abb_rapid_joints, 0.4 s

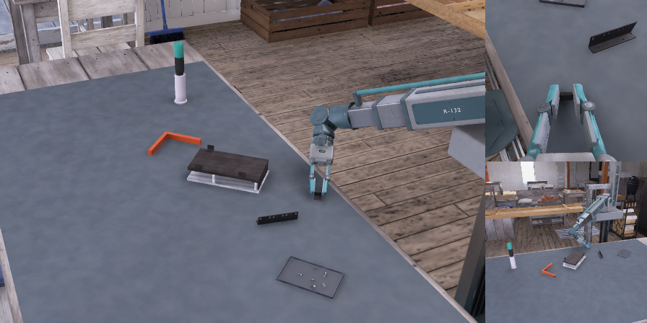R joints 60 66 71 70 47 -95 55, 424 -322 29, 45 67 -59, 83 -55 1, 21. Torso joints 680. Base. Camera 1313 962 1097, -38 -76 -54, -90 43 2
MoveAbsJ [60.1,65.7,70.8,69.9,46.5,-95.4,54.8], vmax, fine, tool0;
g_MoveTo 21.2;
Set_torso [679.9];
Set_base [0.0,0.0,0.0];

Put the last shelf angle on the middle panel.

MoveAbsJ [50.5,71.3,40.5,39.7,23.4,-79.9,66.5], vmax, fine, tool0;
g_MoveTo 18.0;
Set_base [-0.1,-0.2,0.0];
